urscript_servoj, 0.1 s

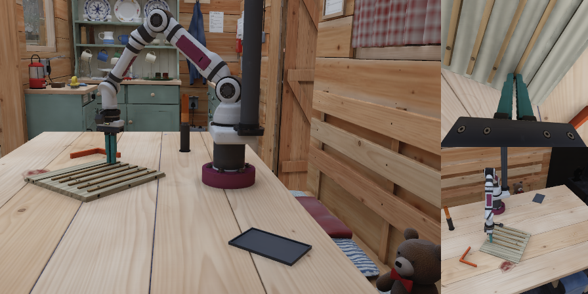R joints 22 43 102 -10 40 79, 384 -153 794, 1 0 -100, 93 -36 0, 5. Camera 188 1221 1149, -13 -97 -22, -99 12 2
servoj([0.3818, 0.7503, 1.7796, -0.1765, 0.7005, 1.3733])
rq_move(238)

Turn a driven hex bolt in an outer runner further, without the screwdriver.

servoj([0.3818, 0.7753, 1.7724, -0.1721, 0.6848, 1.3623])
rq_move(255)
